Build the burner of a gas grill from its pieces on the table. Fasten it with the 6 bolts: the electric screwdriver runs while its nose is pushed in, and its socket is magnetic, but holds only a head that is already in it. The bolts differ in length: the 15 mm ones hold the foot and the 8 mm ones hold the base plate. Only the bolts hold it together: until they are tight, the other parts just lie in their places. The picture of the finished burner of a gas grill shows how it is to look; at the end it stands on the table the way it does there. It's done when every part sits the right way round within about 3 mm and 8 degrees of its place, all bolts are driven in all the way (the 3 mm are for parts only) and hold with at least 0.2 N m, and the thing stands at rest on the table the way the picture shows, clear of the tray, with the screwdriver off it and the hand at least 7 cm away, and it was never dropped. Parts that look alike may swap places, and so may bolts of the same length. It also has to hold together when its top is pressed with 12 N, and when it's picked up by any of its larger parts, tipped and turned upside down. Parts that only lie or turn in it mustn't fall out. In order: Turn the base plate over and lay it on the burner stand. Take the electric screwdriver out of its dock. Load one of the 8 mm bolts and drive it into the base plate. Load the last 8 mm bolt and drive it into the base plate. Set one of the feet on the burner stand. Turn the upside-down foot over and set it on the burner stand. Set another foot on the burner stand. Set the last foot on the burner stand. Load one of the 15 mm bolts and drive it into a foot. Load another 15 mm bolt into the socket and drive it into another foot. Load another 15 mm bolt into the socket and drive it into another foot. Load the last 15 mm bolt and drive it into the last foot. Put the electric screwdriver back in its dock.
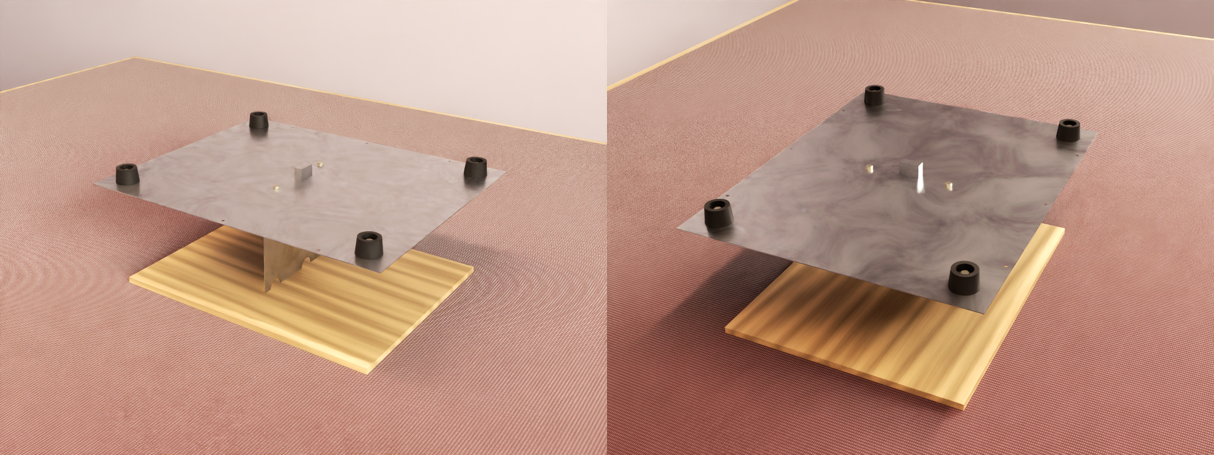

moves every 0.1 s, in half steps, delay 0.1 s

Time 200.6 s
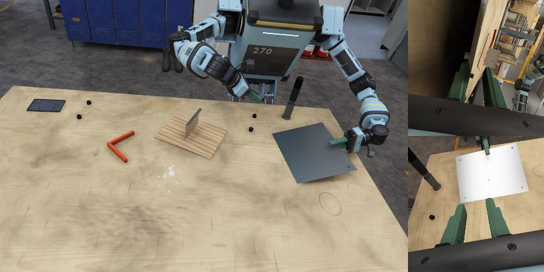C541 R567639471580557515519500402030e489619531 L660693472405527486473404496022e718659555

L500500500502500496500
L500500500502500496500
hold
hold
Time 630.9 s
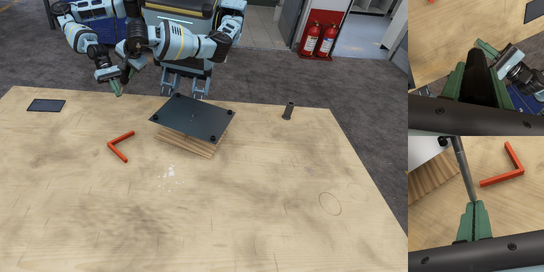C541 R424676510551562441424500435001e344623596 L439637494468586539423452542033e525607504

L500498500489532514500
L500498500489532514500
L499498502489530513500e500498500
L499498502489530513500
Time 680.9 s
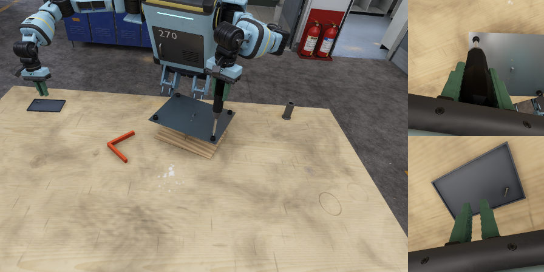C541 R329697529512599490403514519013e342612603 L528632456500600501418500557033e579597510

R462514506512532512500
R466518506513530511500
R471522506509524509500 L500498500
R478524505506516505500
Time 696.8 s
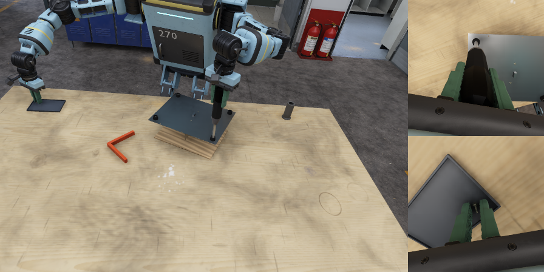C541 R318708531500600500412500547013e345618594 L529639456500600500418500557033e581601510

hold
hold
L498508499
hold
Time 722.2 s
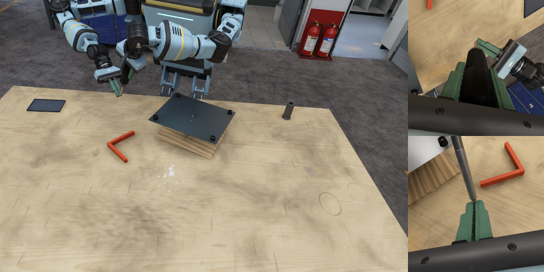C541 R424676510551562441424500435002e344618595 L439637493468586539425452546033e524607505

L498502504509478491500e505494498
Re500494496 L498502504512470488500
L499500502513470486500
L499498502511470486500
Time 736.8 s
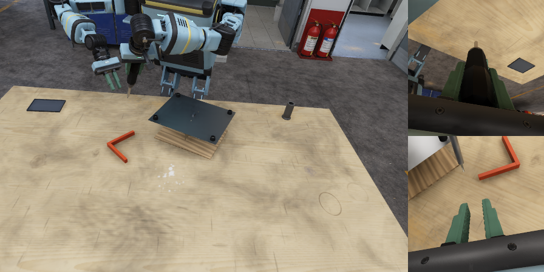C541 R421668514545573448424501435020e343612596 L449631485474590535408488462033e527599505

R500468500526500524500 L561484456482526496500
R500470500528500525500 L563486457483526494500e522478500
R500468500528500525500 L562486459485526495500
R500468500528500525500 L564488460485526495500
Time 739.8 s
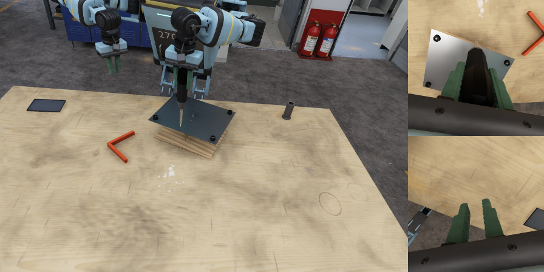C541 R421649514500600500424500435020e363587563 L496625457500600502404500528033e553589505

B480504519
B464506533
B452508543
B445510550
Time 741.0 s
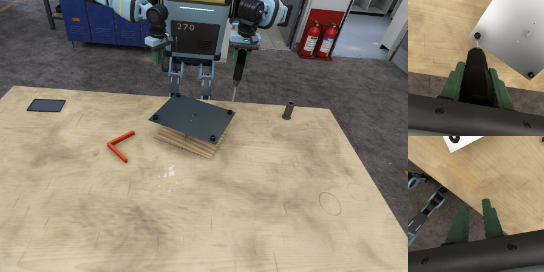C541 R463649539500600500443499418020e393587571 L549625503500600501400499503033e593589563

hold
hold
hold
hold
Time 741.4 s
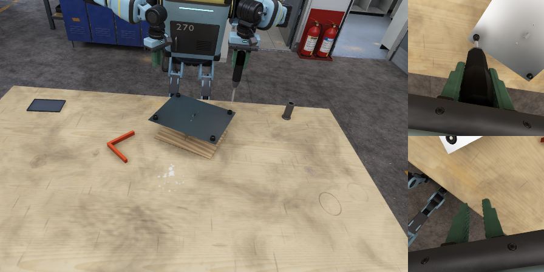C541 R463649538500600500443500418020e393587571 L549625503500600502400500503033e592589563

hold
hold
hold
hold
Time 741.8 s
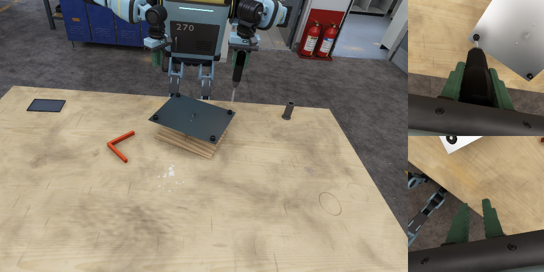C541 R463649538500600500443500418020e393587571 L549625503500600502400500503033e592589563

hold
hold
hold
hold
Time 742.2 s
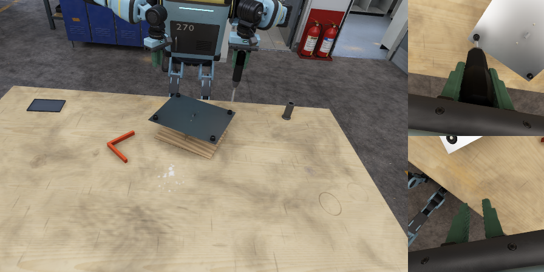C541 R463649538500600500443500418020e393587571 L549625503500600502400500503033e592589563

hold
hold
hold
hold
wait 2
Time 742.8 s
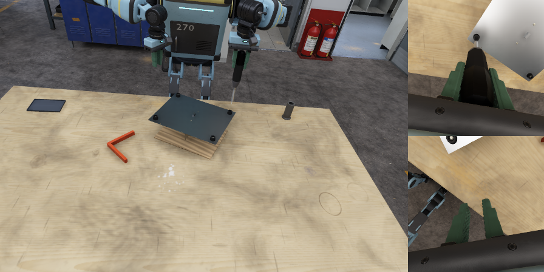C541 R463649538500600500443500418020e393587571 L549625503500600502400500503033e592589563

L500500500
L500506500
L500514500
L499520502
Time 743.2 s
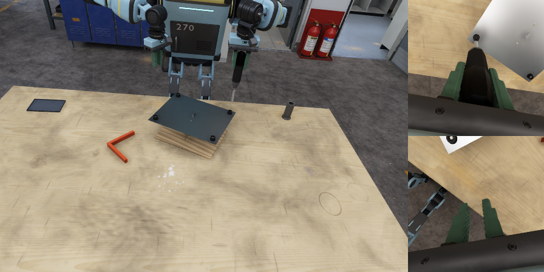C541 R463649538500600500443500418020e393587571 L549626503500600502400500503033e593589563

L497520501
L498520499498500499500
L500514500
L502508501
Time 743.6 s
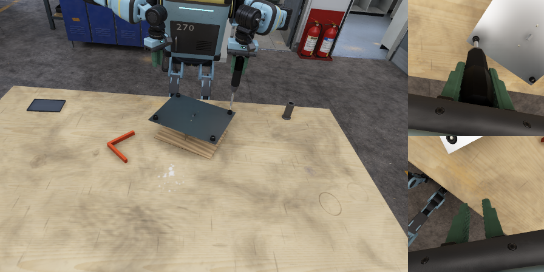C541 R463649538500600500443500418020e393587571 L549631503500600501400500503033e594592563

hold
L499500502
L499498502
hold
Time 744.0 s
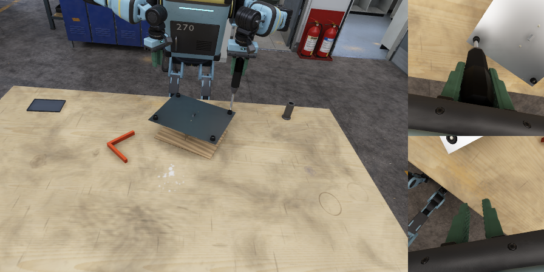C541 R463649538500600500443500418020e393587571 L549632503500600501400500503033e594593563

hold
hold
hold
hold
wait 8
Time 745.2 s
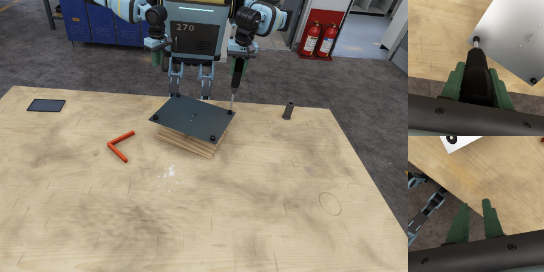C541 R463649538500600500443500418020e393587571 L549632503500600501400500503033e594593563

hold
hold
hold
hold
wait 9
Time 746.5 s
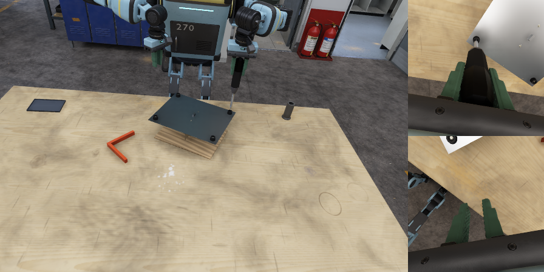C541 R463649538500600500443500418020e393587571 L549632503500600501400500503033e594593563

hold
hold
hold
hold
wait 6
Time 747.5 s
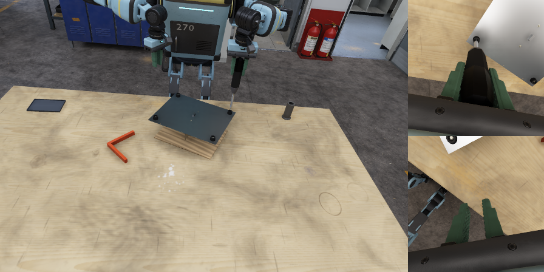C541 R463649538500600500443500418020e393587571 L549632503500600501400500503033e594593563

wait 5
L500500500
L497504501
L499508502
L500508500
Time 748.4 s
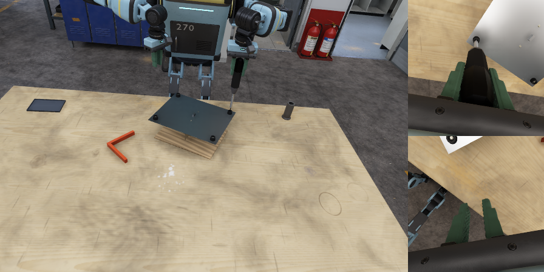C541 R463649538500600500443500418020e393587571 L549633503500600501400500503033e594593563

L501506498
L500504500
hold
hold
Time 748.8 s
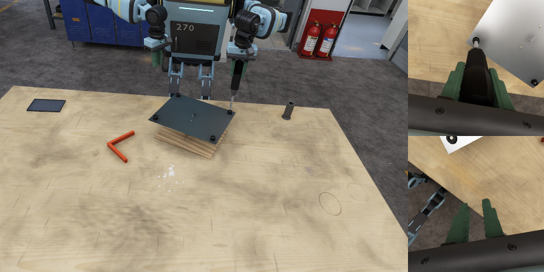C541 R463649538500600500443500418020e393587571 L549635503500600501400500503033e594594563

L500498500
hold
L500500500
hold
L499500502
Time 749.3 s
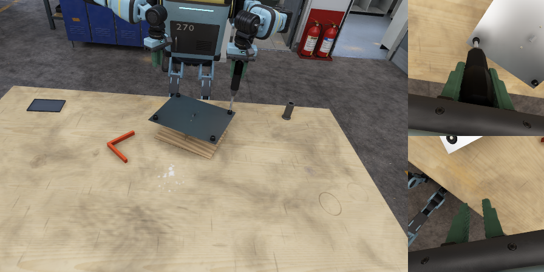C541 R463649538500600500443500418020e393587571 L549635503500600501400500503033e595594563

hold
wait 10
L500500500
L500502500
L500504500
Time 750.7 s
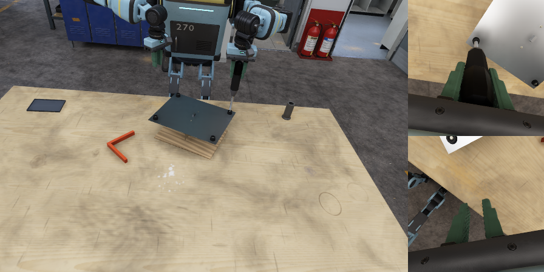C541 R463649538500600500443500418020e393587571 L549636503500600501400500503033e595594563

hold
L499500502
L499500502
L500500500
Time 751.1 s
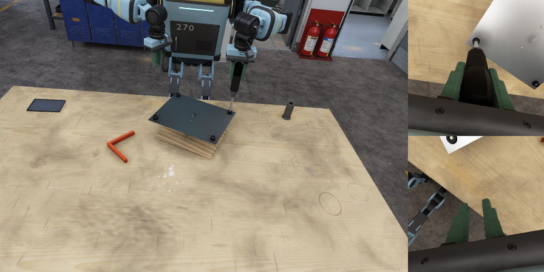C541 R463649538500600500443500418020e393587571 L549637503500600501400500503033e595595563

L502500496
L501500498
L502500505
L499500506
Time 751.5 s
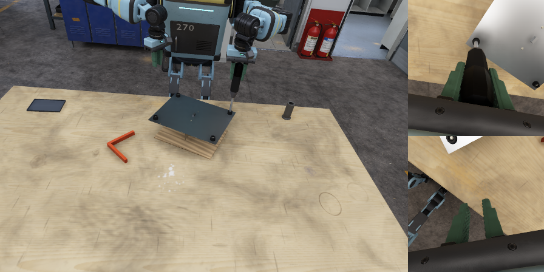C541 R463649538500600500443500418020e393587571 L549637502500600501400500503033e595595563

L495500502
L495500497
L501498494
L502500496
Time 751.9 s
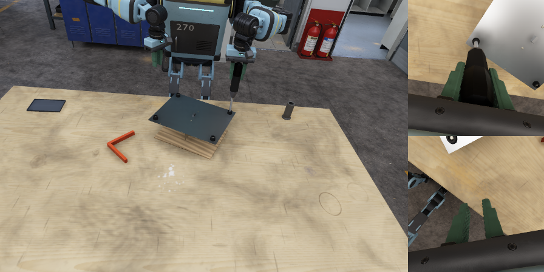C541 R463649538500600500443500418020e393587571 L548637503501600501400501503033e594595563

L502500501
L501502503
L499504502
L499506502
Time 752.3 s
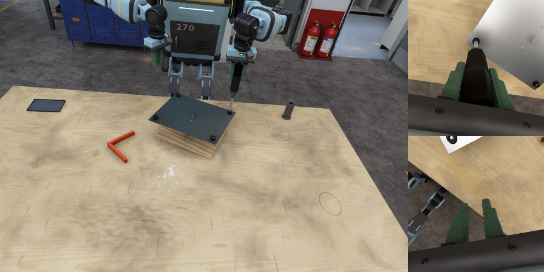C541 R463649538500600500443500418020e393587571 L549637503500600501400500503033e595596563

L500508500
hold
hold
hold
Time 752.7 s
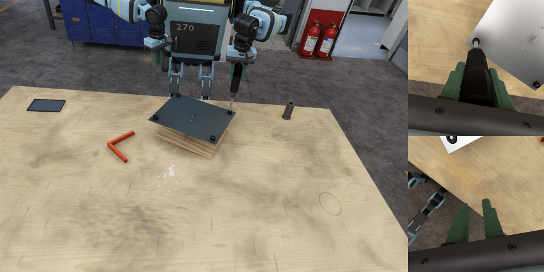C541 R463649539500600500443500418020e393587571 L549638503500600501400500503033e595596563

L500506500
L499506502
hold
L498506499
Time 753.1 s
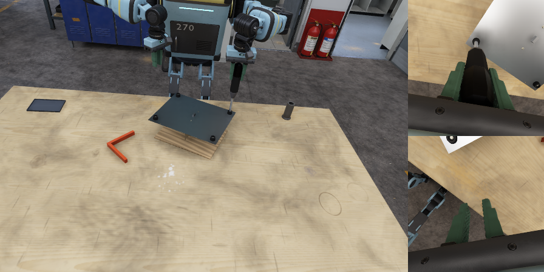C541 R463649539500600500443500418020e393587571 L549638503500600501400500503033e595596563

hold
L499506497
L501506498
hold
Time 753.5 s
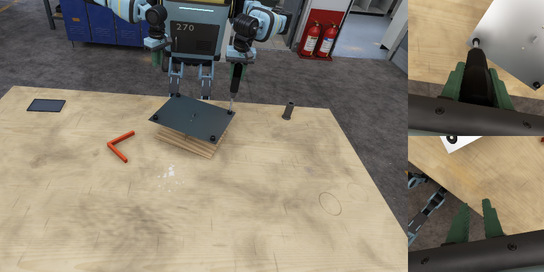C541 R463649539500600500443500418020e393587571 L549638503500600501400500503033e595596563

L502506501
hold
L501506503
L499506502
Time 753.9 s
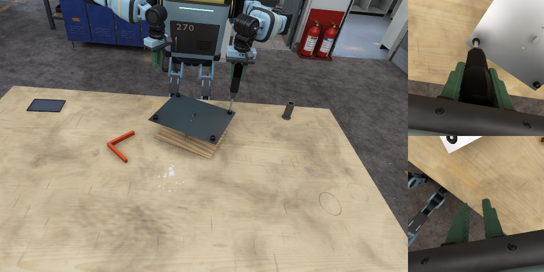C541 R463649539500600500443500418020e393587571 L549638503500600501400500503033e595596563

hold
hold
L500506500
hold
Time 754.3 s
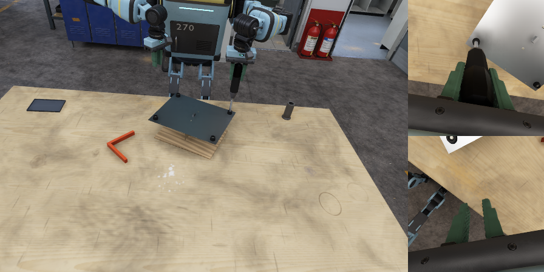C541 R463649538500600500443500418020e393587571 L549638503500600500400500503033e595596563

hold
hold
hold
L500506500
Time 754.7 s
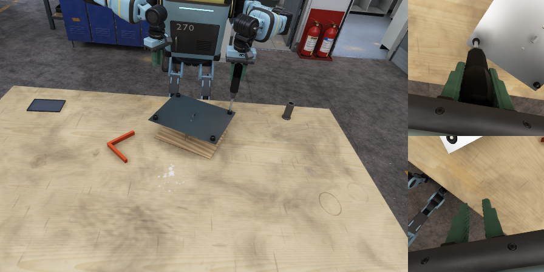C541 R463649538500600500443500418020e393587571 L549638503500600500400500503033e595596563

hold
hold
hold
L501506498
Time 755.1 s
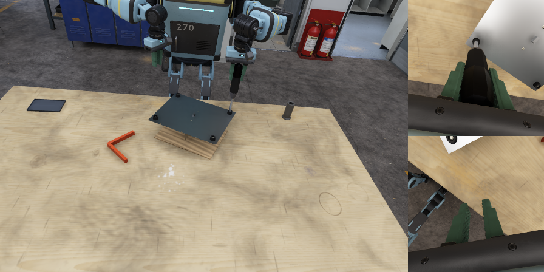C541 R463649538500600500443500418020e393587571 L549638503500600500400500503033e595596563

hold
L500506500
hold
L500506500
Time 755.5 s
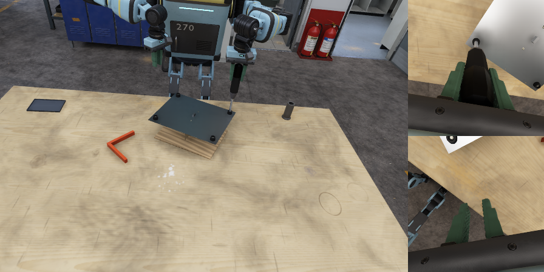C541 R463649538500600500443500418020e393587571 L549639503500600501400500503033e595596563

hold
hold
L500506500
hold
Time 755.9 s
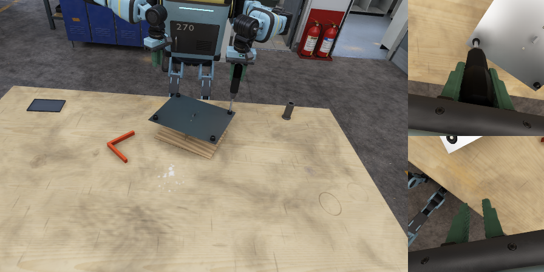C541 R463649538500600500443500418020e393587571 L549639503500600501400500503033e595596563

L500506500
hold
hold
hold
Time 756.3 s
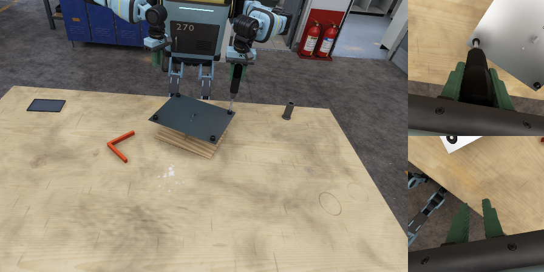C541 R463649539500600500443500418020e393587571 L549639503500600501400500503033e595596563

L500506500
hold
hold
L501506498
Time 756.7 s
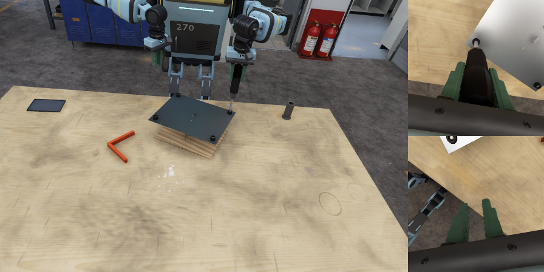C541 R463649538500600500443500418020e393587571 L549639503500600501400500503033e595597563

hold
L500506500
hold
hold
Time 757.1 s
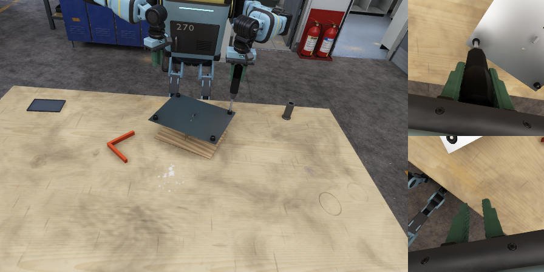C541 R463649538500600500443500418020e393587571 L549639503500600501400500503033e595597563

hold
hold
hold
hold
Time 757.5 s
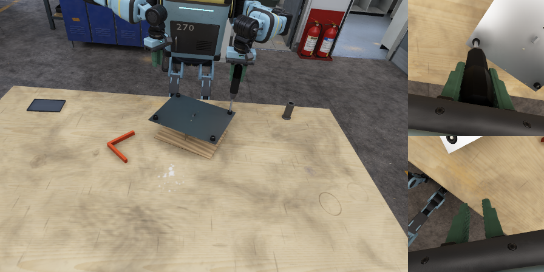C541 R463649539500600500443500418020e393587571 L549639503500600501400500503033e595597563

hold
L500502500
L500498500500496500500
L501494498
L499494497
L500492500e499490502
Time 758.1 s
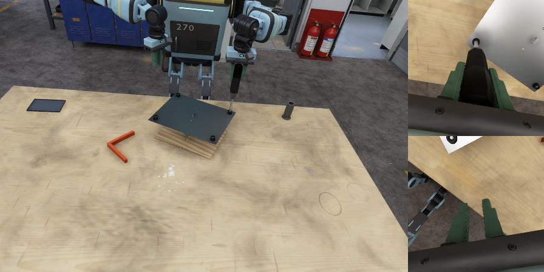C541 R463649538500600500443500418020e393587571 L549639503500600501400500501033e595596563

L498490504
L499488502
L500490500
L501490498
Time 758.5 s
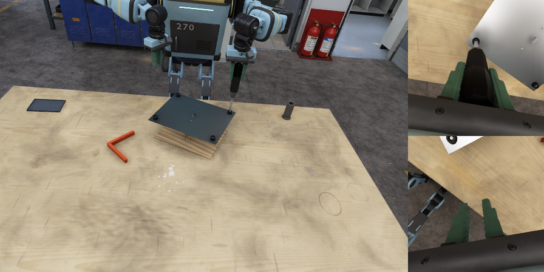C541 R463649538500600500443500418020e393586571 L549637503500600501400500501033e595595563

hold
hold
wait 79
L499494502
L499490502
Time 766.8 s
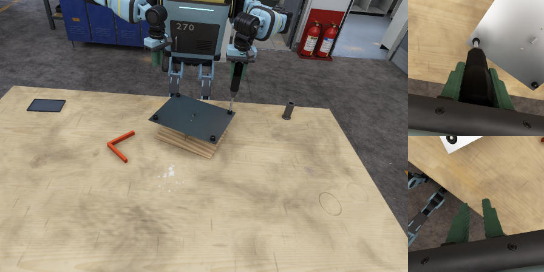C541 R463649538500600500443500418020e393586571 L549637503500600501400500501033e595595563

L505482503
L514478507
L532478516
L553482524
